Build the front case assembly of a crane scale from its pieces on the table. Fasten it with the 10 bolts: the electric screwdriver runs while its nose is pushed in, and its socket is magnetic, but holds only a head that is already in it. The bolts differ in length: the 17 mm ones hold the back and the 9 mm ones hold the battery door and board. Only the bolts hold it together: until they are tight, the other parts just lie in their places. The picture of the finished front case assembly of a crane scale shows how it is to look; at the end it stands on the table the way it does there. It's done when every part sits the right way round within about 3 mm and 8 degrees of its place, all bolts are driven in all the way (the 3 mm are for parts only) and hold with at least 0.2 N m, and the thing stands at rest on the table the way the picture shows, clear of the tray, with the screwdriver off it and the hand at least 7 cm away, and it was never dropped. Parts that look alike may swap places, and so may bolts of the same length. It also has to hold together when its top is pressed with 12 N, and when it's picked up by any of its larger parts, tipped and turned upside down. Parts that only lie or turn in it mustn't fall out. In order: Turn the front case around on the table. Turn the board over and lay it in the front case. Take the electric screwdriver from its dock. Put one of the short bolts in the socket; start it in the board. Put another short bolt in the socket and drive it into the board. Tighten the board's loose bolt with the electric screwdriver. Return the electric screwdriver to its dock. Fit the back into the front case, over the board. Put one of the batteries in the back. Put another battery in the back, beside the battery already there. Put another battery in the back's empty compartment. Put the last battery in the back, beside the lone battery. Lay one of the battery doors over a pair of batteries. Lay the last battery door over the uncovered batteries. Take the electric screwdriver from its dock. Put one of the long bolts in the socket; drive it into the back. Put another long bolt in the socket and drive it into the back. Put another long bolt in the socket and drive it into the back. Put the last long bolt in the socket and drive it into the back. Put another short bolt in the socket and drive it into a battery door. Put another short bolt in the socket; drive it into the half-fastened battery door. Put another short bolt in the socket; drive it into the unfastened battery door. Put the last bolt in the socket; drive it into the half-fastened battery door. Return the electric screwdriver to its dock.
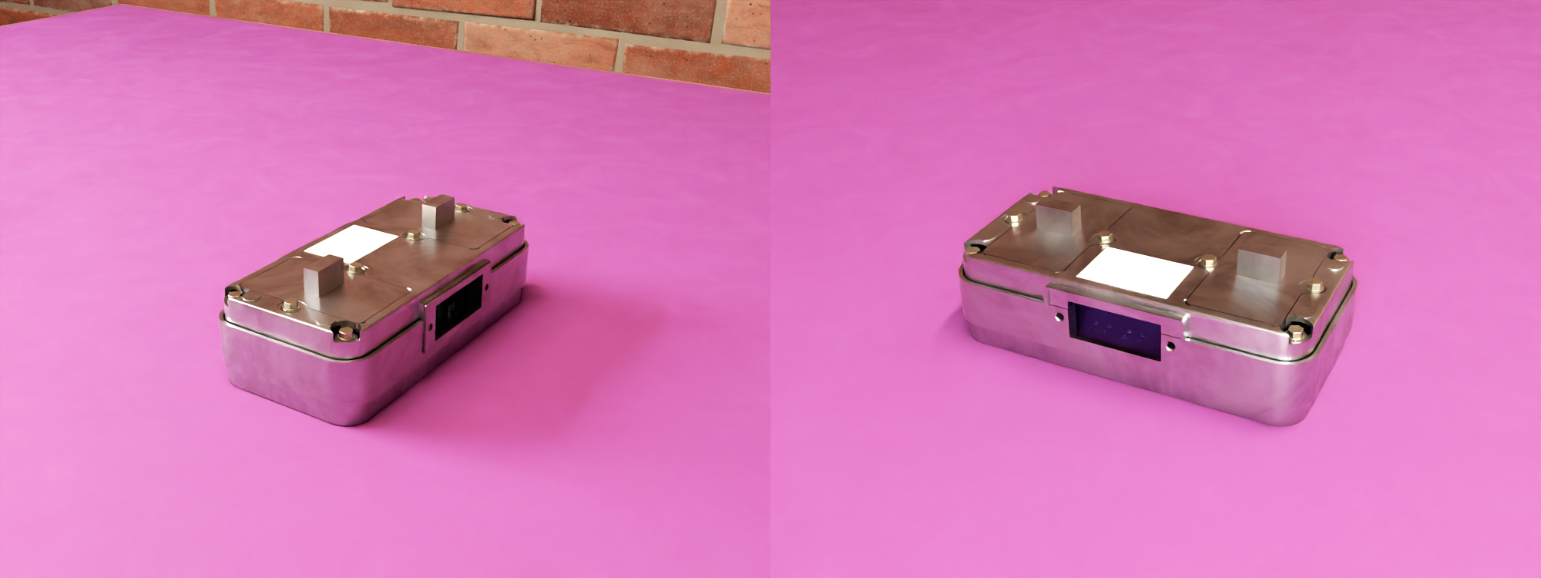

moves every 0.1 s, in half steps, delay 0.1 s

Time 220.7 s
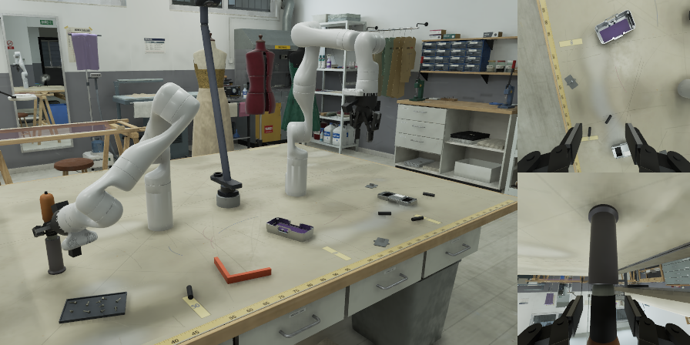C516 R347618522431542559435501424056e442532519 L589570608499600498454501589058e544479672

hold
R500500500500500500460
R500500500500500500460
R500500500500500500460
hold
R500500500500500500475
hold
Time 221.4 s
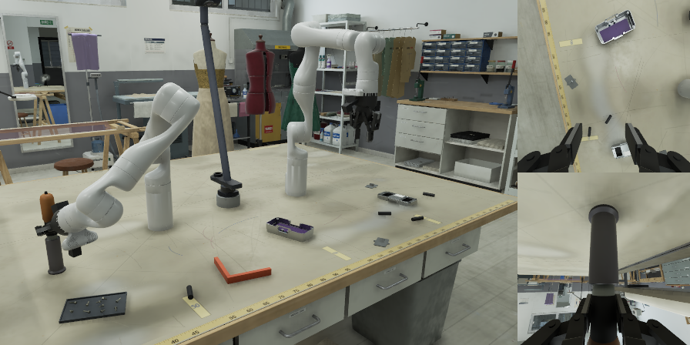C516 R347618522431542559435501424030e442532519 L589570608499600498454501589058e544479672

hold
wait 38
R500498500
R500486500 L489498494500498500500
R498470499 L479498484500496500500
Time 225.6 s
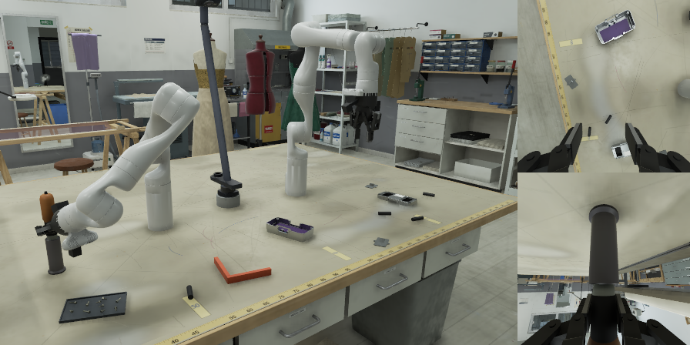C516 R347617522431541559435501424030e442531519 L588570608499600498453501588058e543479672

R500446500 L462494474500492500500
R500426500 L449492464500488500500
R503408499 L436490453500488500500
R506404501498502499500 L430490448500486500500
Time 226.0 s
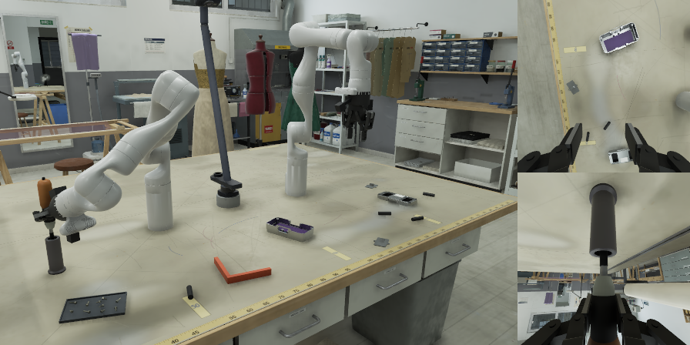C516 R347603522431542559435501424030e441521526 L578568600499600498446501584058e541480670

R530430498491506495500 L425490445500484500500
R559464495484512492500 L422490446500484500500
R588508487479514489500 L421492443500484500500
R591534489479516489500 L421488443500484500500
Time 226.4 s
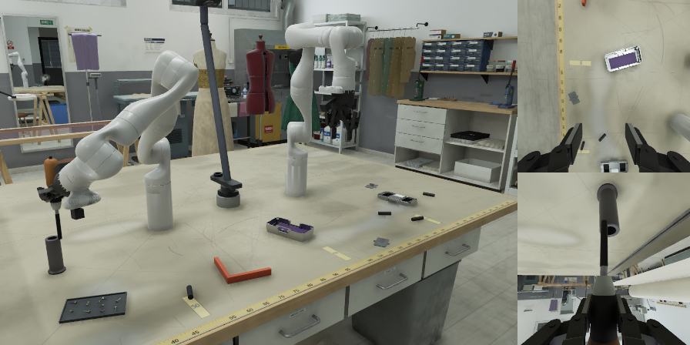C516 R358594521438552558430496428030e441510535 L561566589499600498436501577058e536482664

R591552493480516487500e521502511 L423488444502484501500
R595550495480518487500 L425490445502484501500
R598546499481520488500 L425490445499484502500
R599540500484520487500 L424490447499486502500
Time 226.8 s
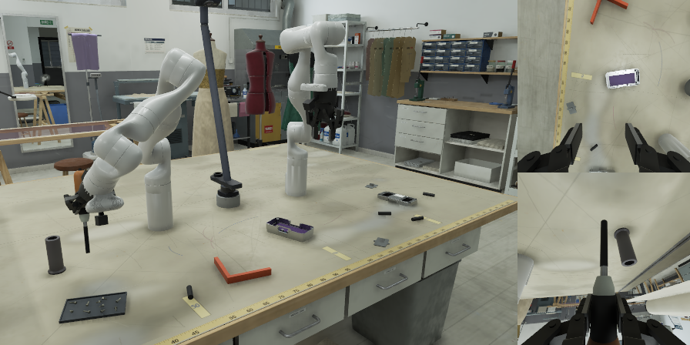C516 R378604521450566557421492439030e446510537 L544564577499600498427501569058e530486654

R600536502484520487500 L433490452500486500500
R601532505487520486500 L441492458500488500500
R602528508489522487500 L457494469500490500500
R603524510490524488500e519498516 L473496479499494502500
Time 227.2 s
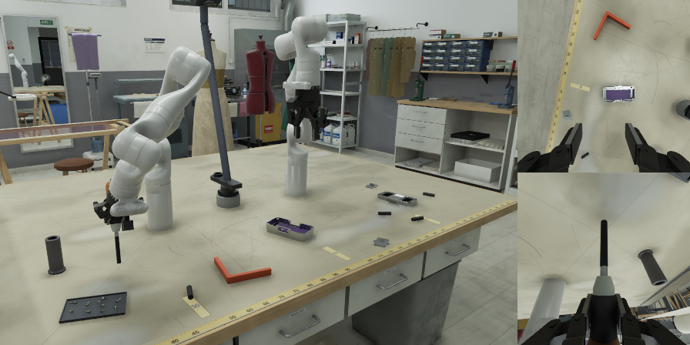C516 R399611522465575556412494453030e449509541 L532562568500600499421501562058e525492646

R604518513491522486500 L486498488
R603516515493522487500
R603514515495524488500 L500500500
R603514519497524489500
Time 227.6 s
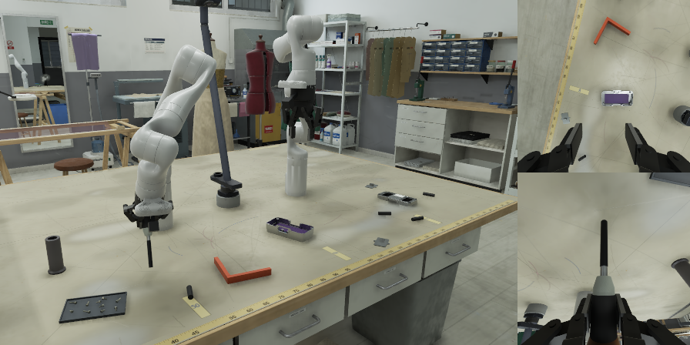C516 R421615525480581556405499468030e452508545 L530561566499600498421501561058e524493645

R600508520499524488500e518500514
R601506523501524489500
R601504523503526490500
R602500526503526490500
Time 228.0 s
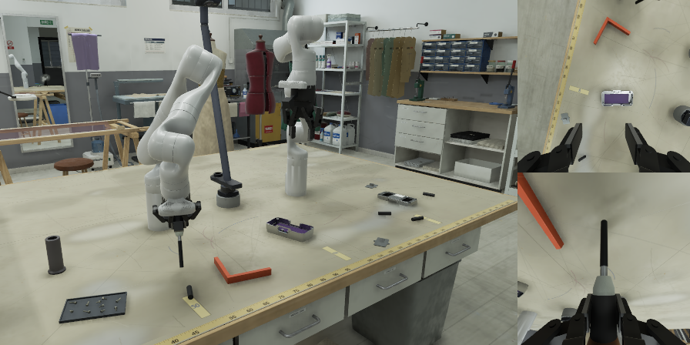C516 R440617529494582557402505483030e455507548 L530561566499600498421501561058e524493645

R601498527505524491500
R602496530506524489500
R599492531507526490500e518502514
R598486533509526491500
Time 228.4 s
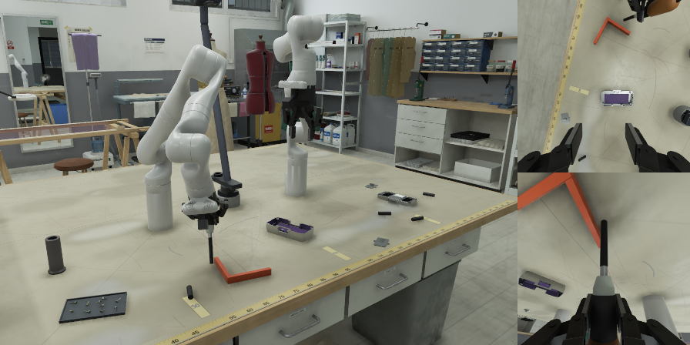C516 R464616536512579560401512504030e459507552 L530561566499600498421501561058e524493645

R597484534511524492500
R598484537514524491500
R595480538515524492500
R593478542517524493500
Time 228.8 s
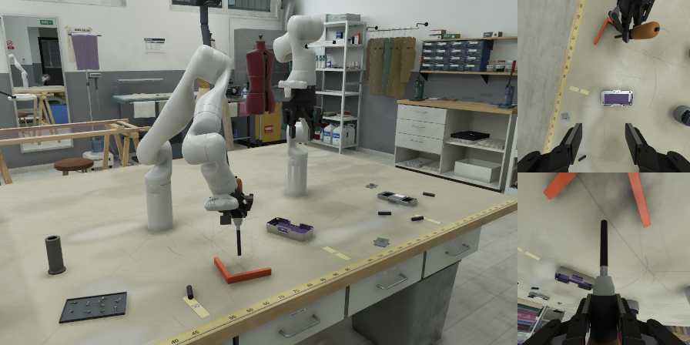C516 R485613544527573563404516523030e462507555 L530561566499600498421501561058e524493645

R592474543519524494500e518502518
R592470543519524494500
R590470544521524495500
R587466545524524497500
